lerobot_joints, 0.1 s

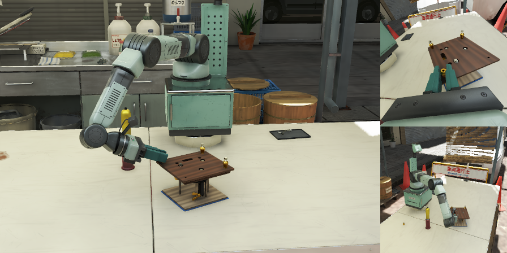R joints 30 76 -7 64 48 100 25, 464 -163 126, -16 91 -38, 98 17 0, 16. Camera 1838 -210 707, -94 9 -33, 9 100 1
{"j1.pos": 30.5, "j2.pos": 76.0, "j3.pos": -6.7, "j4.pos": 63.6, "j5.pos": 47.6, "j6.pos": 100.1, "j7.pos": 25.5, "grip.pos": 17}

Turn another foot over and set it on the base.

{"j1.pos": 30.5, "j2.pos": 75.8, "j3.pos": -6.7, "j4.pos": 64.2, "j5.pos": 47.5, "j6.pos": 99.9, "j7.pos": 25.2, "grip.pos": 0}
